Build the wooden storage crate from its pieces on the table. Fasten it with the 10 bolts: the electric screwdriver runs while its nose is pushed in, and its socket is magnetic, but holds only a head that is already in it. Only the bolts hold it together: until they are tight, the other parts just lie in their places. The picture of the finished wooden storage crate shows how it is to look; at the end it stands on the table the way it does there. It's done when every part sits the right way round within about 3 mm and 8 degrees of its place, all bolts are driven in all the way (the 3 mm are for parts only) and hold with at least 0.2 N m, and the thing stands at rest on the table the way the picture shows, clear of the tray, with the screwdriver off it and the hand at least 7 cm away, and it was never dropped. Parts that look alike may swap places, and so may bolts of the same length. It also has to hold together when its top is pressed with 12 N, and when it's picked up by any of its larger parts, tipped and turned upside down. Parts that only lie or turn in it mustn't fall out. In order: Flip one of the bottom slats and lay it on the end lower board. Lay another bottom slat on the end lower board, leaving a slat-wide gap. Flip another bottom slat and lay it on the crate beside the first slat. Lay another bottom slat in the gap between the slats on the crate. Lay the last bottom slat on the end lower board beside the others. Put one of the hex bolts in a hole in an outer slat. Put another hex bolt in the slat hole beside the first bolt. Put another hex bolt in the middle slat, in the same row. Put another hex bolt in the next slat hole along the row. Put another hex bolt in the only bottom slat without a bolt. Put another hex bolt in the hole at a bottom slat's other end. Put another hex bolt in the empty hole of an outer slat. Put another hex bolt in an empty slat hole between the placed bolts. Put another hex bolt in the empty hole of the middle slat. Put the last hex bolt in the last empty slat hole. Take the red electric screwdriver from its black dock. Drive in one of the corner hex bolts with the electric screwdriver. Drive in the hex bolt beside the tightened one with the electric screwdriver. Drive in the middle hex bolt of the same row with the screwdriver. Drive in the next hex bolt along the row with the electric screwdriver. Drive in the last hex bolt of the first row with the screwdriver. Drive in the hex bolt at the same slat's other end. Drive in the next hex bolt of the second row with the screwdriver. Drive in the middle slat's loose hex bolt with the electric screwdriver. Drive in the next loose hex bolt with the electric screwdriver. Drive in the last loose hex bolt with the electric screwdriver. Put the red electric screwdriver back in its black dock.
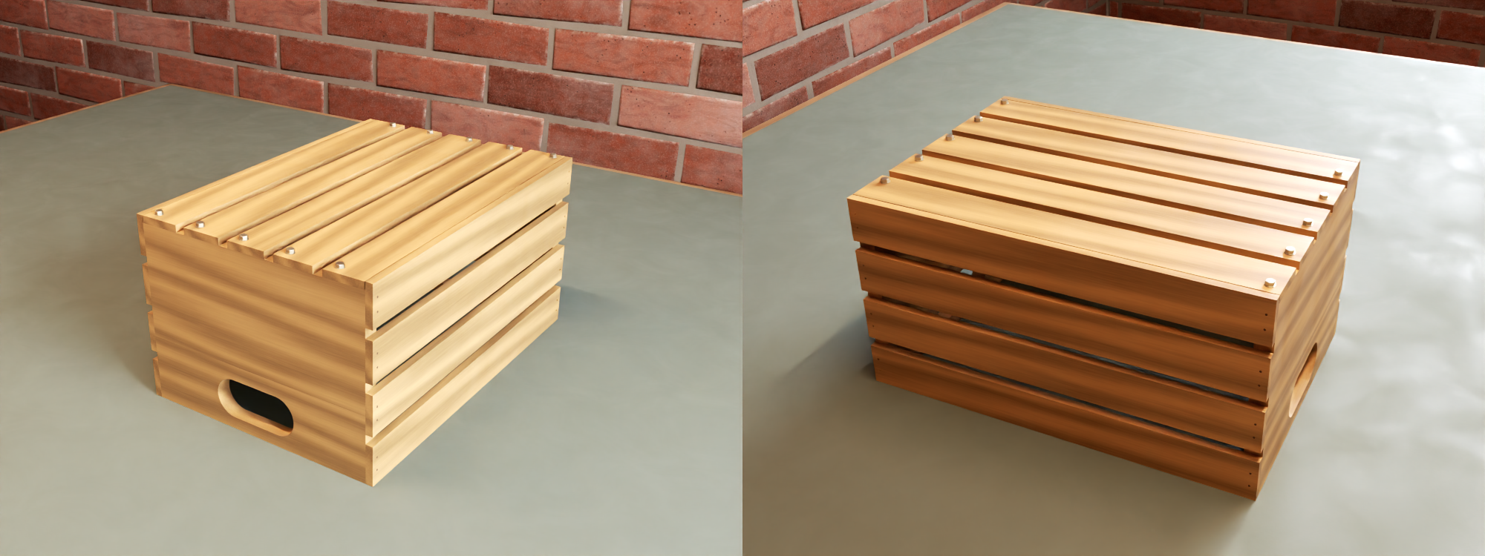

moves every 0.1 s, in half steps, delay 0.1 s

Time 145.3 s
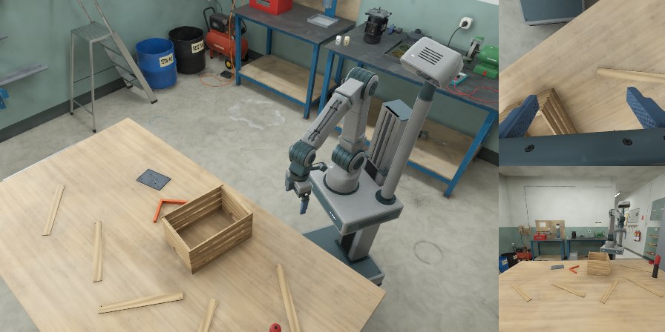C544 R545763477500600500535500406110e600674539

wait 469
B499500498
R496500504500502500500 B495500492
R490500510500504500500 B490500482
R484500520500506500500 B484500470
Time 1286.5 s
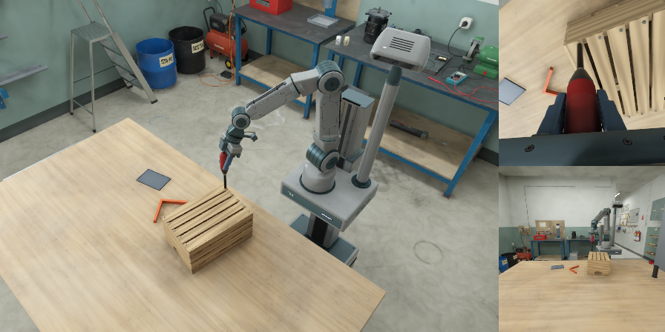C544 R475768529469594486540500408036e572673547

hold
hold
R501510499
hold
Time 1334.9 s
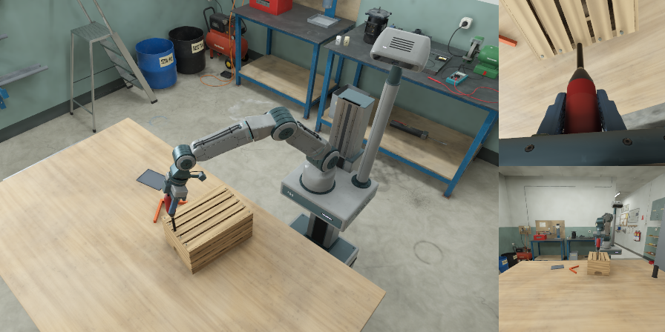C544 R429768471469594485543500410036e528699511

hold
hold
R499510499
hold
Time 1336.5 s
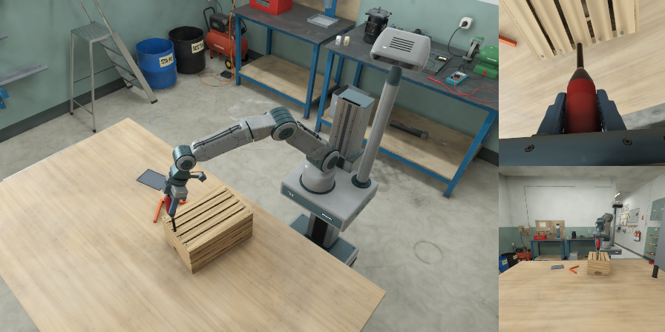C544 R429768471469594485543500410036e528699511

hold
hold
hold
hold
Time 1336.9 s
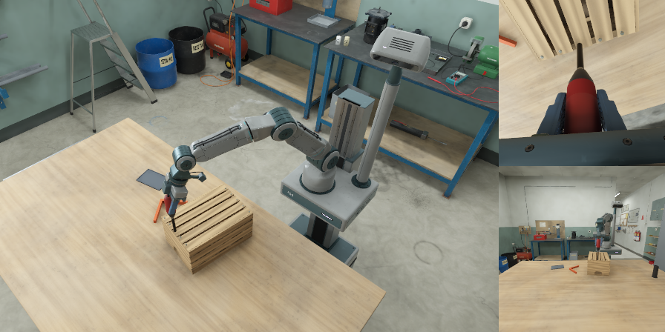C544 R429768471469594485544500410036e528699511

R499510501
hold
hold
hold
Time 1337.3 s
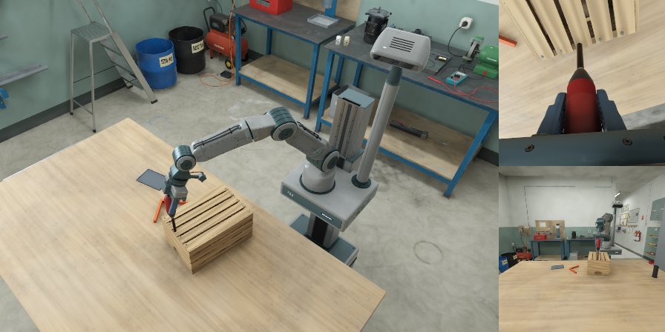C544 R429768471469594485543500410036e528699511

hold
hold
hold
hold
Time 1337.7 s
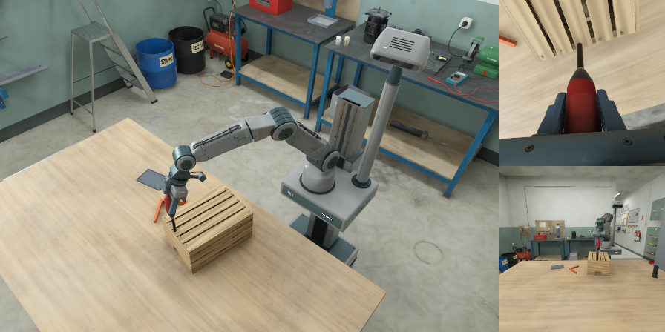C544 R429768471469594485543500410036e528699511

hold
hold
hold
hold
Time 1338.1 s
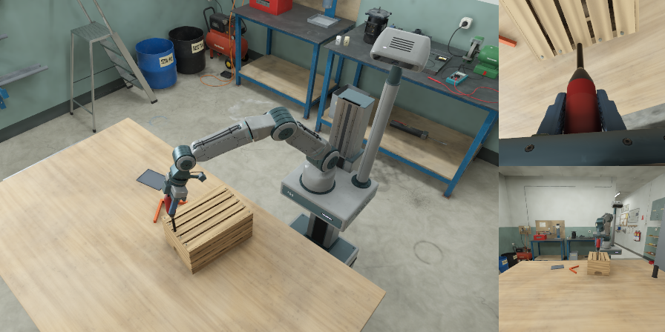C544 R429768471469594485543500410036e528699511

hold
hold
R499506499
R500482500
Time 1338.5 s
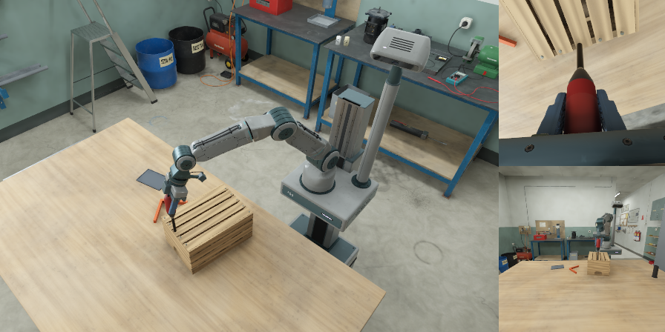C544 R429768471469594485543500410036e528699511

R501462499
R508462491
R519474482
R527498468
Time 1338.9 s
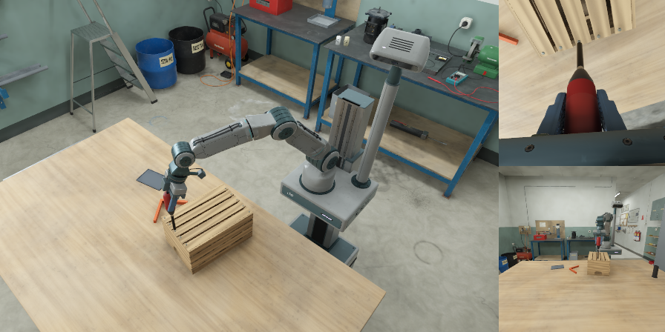C544 R430763470469594485543500410036e529698511

R530506462501500499500
R526506467
R519502477
R510502490
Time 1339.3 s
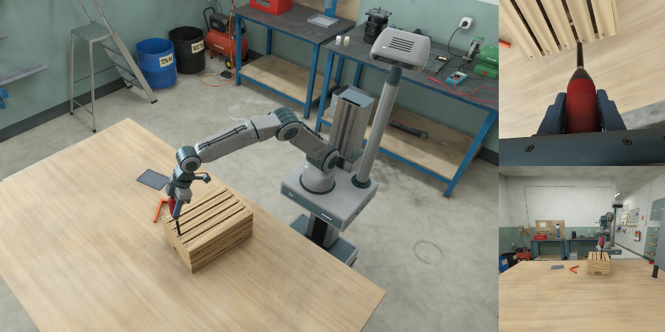C544 R435764463470594485543500410036e532697508

hold
hold
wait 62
R500500500
R501504501
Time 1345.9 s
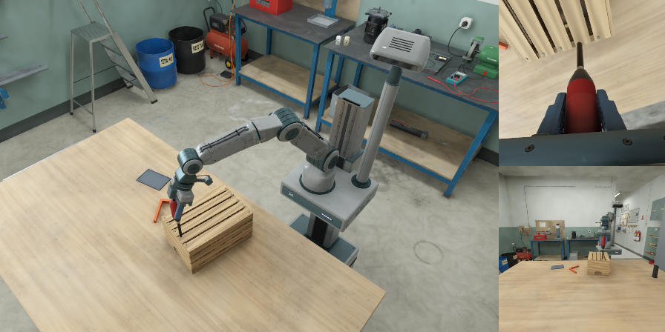C544 R436764462470594485543500410036e532697508

R501510501499500501500
R501510501
R500508500
R500510500
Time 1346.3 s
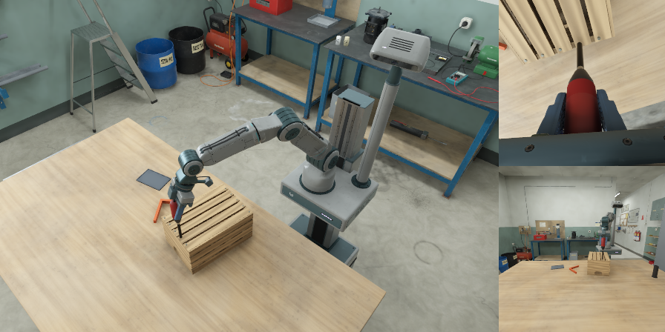C544 R436766463469594485543500410036e533697508

R499514501
R499516501
hold
R500512500
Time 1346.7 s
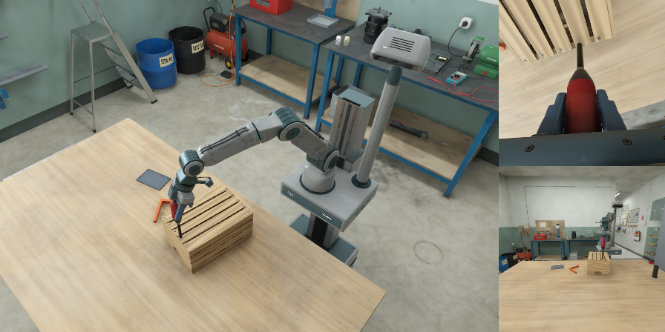C544 R435767463468593484543499410036e533697508

hold
R499510499501500499500
hold
hold
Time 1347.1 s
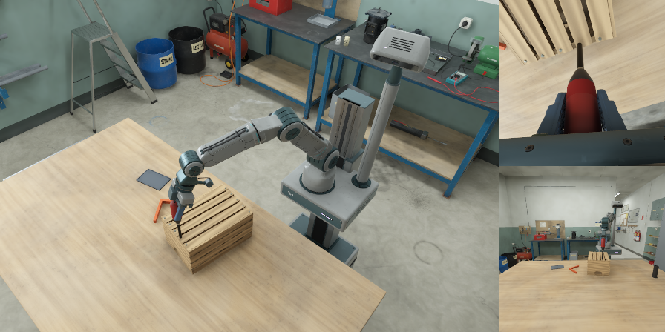C544 R435767463468594485543500410036e532697508

R500510500
hold
hold
hold
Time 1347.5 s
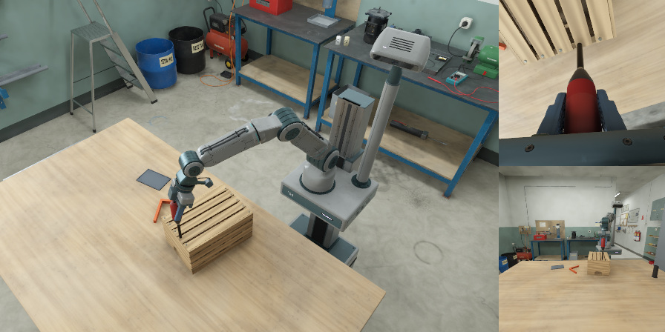C544 R435767463468594485543500410036e532697508

hold
R500510500
hold
R500510500
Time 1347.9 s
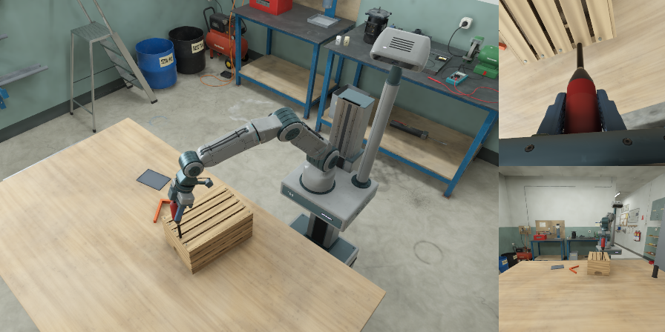C544 R435767463468594485543500410036e533697508

hold
hold
R499510499
hold
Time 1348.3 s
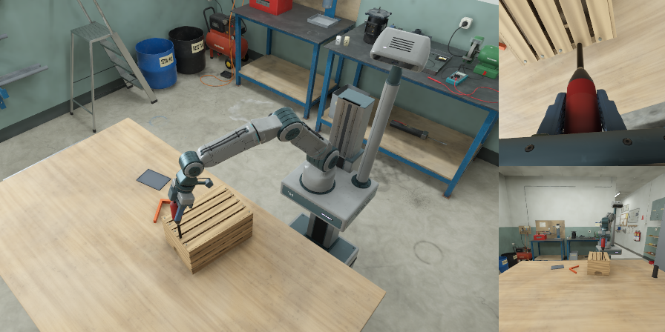C544 R435768463468594485543500410036e532697508

hold
hold
hold
R500510500
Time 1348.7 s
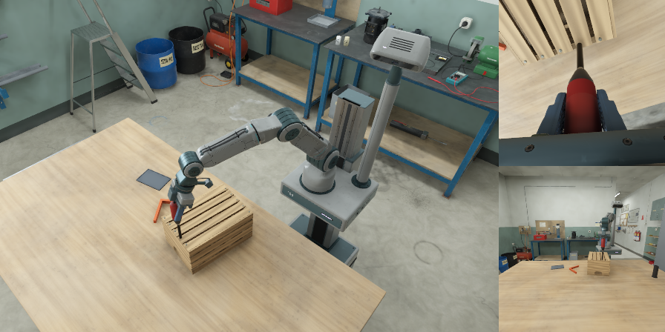C544 R435768463469594485543500410036e532698508

hold
hold
hold
hold
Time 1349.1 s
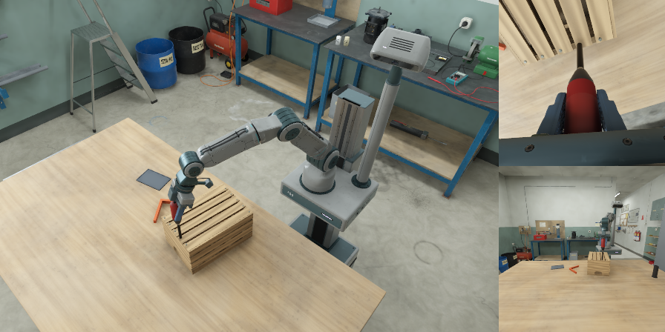C544 R435768463469594485543500410036e532697508

hold
hold
hold
hold
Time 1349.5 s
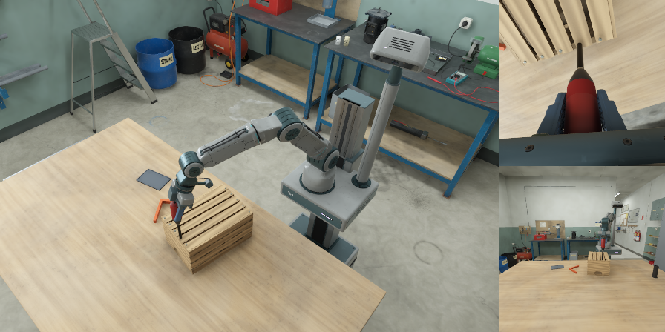C544 R435768463469594485543500410036e532697508

hold
R500510500
hold
hold
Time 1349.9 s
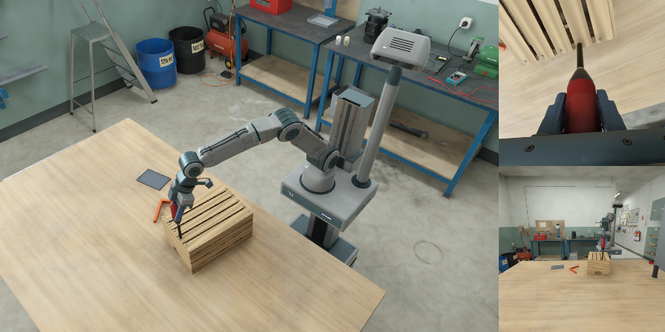C544 R435768463468594485543500410036e532697508

hold
hold
hold
hold
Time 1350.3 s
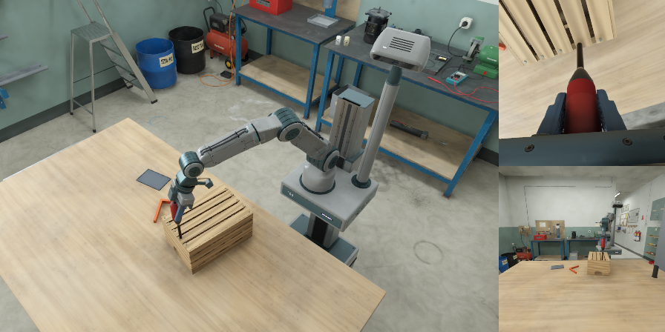C544 R435768463469594485543500410036e532697508

R500510500
hold
hold
hold
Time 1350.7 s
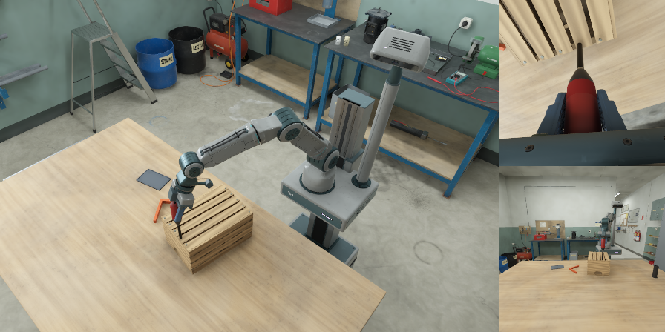C544 R435768463468594485543500410036e532697508

hold
hold
hold
hold
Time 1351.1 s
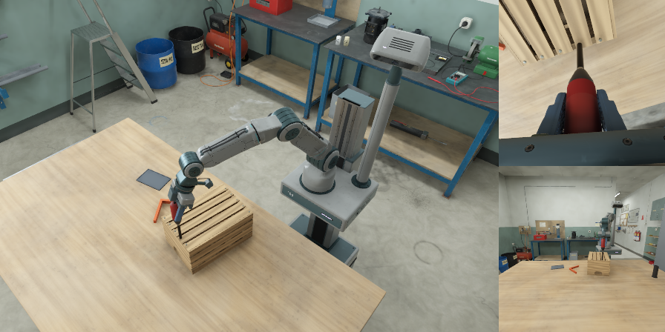C544 R435768463468594485543500410036e532697508

hold
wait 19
R500496500
R500472500
R504460496
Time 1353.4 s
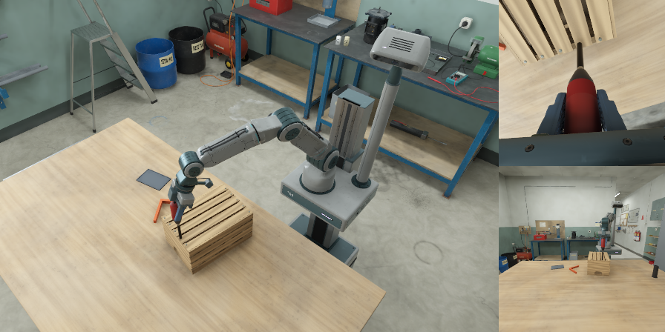C544 R435766462469594485543500410036e532697508

R511464488
R519488477
R526504467
R527506465501500499500
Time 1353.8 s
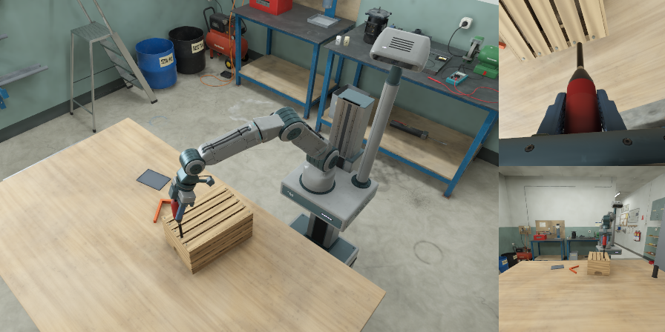C544 R438763458469594485543500410036e535697507

R523504472
R512502484
R505500494
hold
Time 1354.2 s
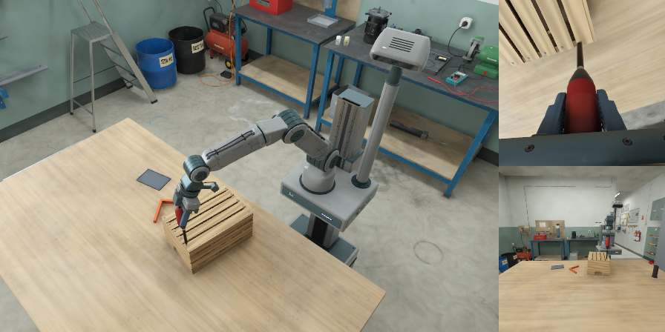C544 R442764454470594486543501410036e536697505

hold
R500498500
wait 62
R500500500
R503506500499500501500
R503508500
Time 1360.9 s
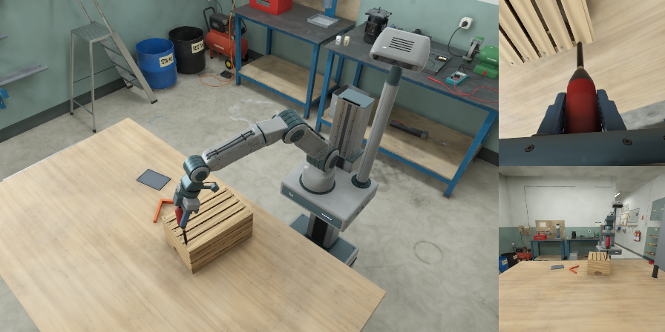C544 R442765454469594485543500410036e536697505

R503508500
R500506500
R500508500
R500508500
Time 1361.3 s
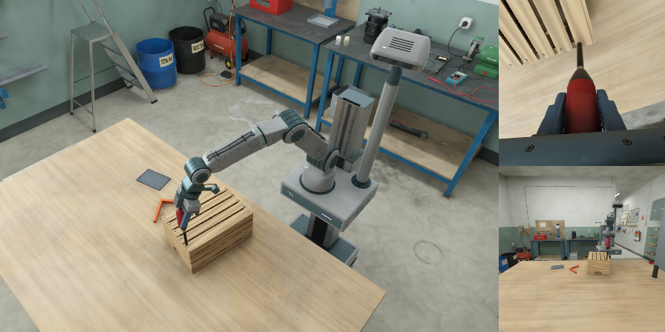C544 R442766454469594485543500410036e536697505

R500512500
hold
R499510499
hold
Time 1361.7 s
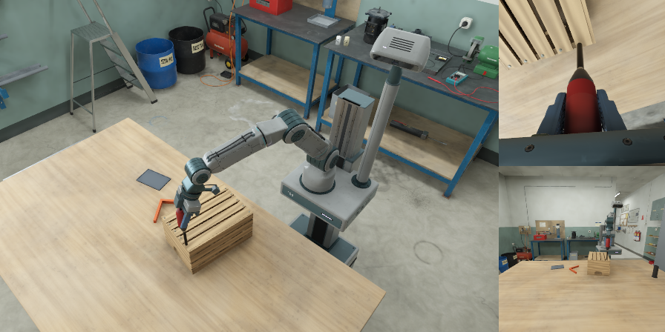C544 R442767454469594485543500410036e536697504

R500510500
hold
hold
hold
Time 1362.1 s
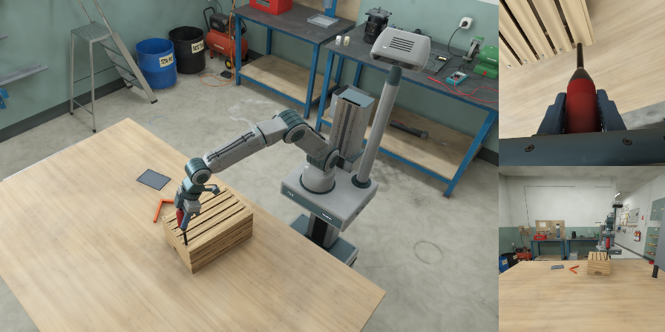C544 R442767454469594485543500410036e536697505

hold
R501510499
hold
hold
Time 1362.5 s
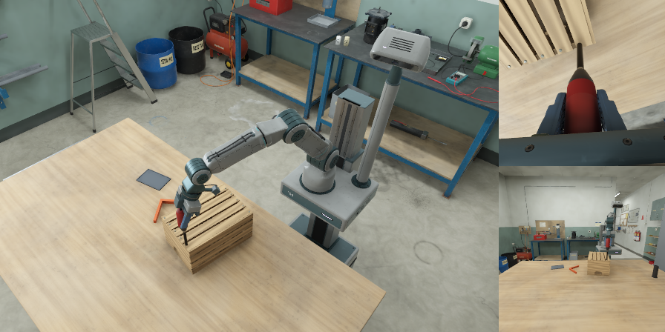C544 R442767454468594485543501410036e536697504

R500508500
hold
hold
R500510500
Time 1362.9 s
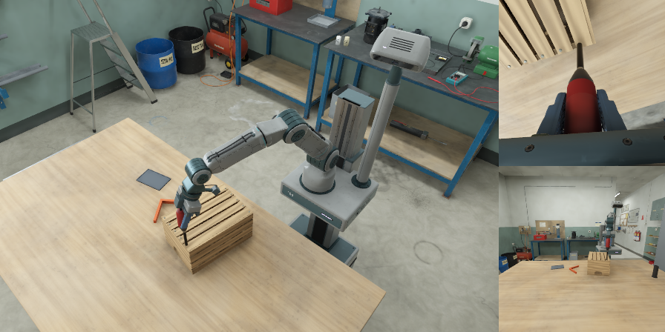C544 R442767454469594485543500410036e536697504

hold
hold
hold
hold
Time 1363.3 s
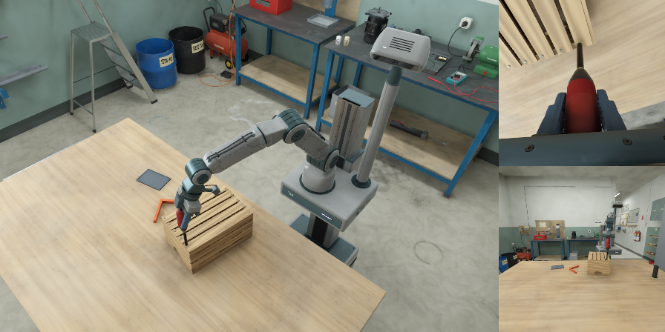C544 R442768454469594485543500410036e536697504

hold
hold
R500510500
hold
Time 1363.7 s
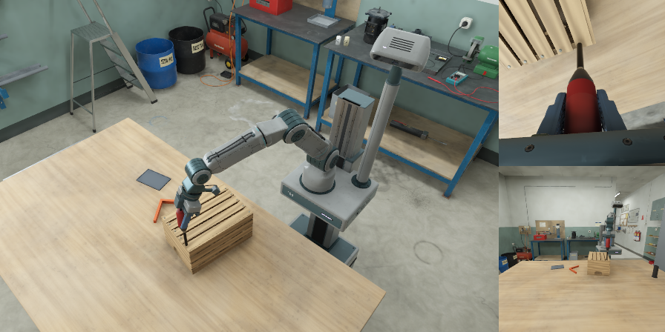C544 R442768454469594485543500410036e536697504

R501510501
hold
hold
hold
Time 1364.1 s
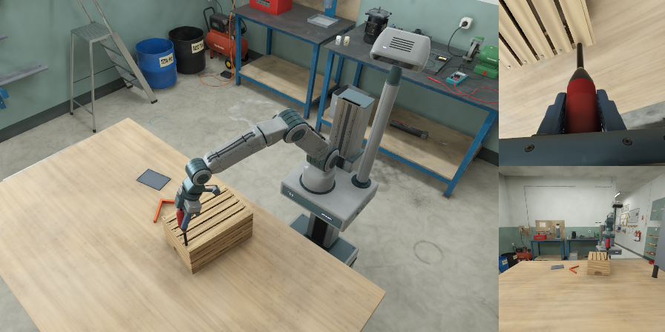C544 R442768454468594485543500410036e536697505

hold
hold
hold
R500510500
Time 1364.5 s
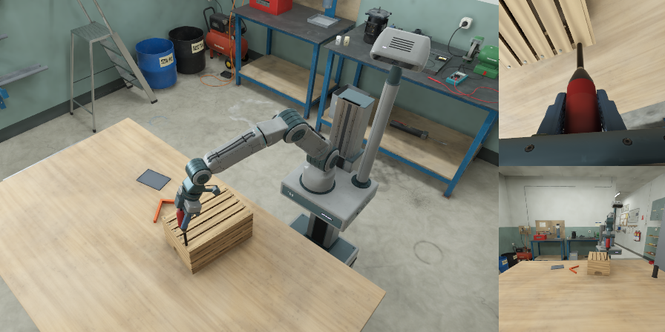C544 R442768454468594485543500410036e536697505

hold
hold
hold
hold
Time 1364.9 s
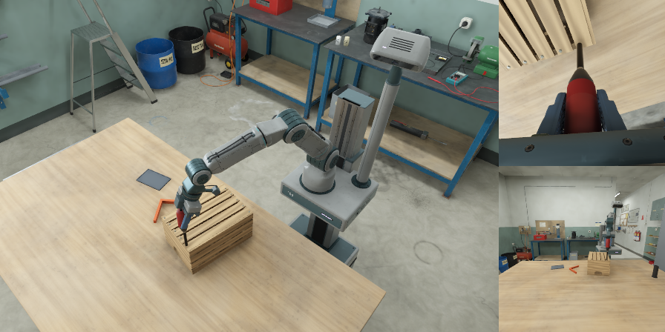C544 R442768454468594485543500410036e536697505

R500510500
hold
hold
hold
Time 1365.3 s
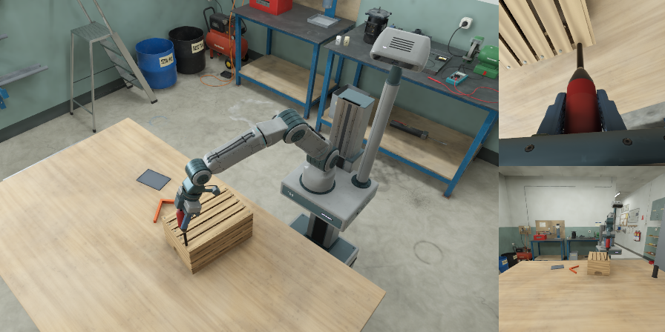C544 R442768454468594485543500410036e536697504

hold
hold
hold
hold
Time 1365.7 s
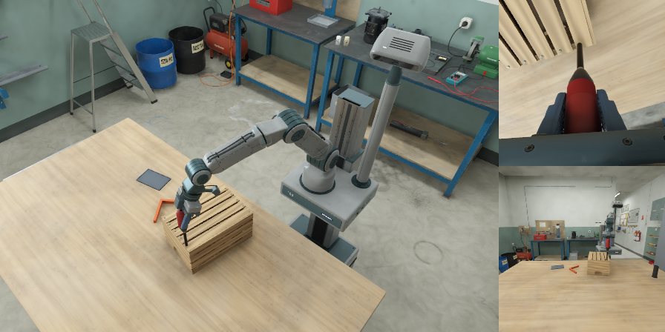C544 R442768454469594485544500410036e536697505

hold
hold
hold
hold
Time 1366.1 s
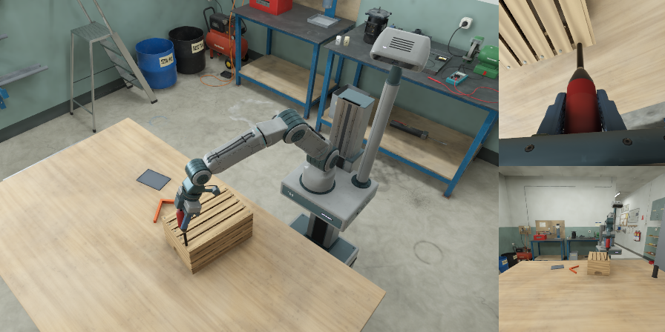C544 R442768454468594485543500410036e536697505

hold
hold
hold
hold
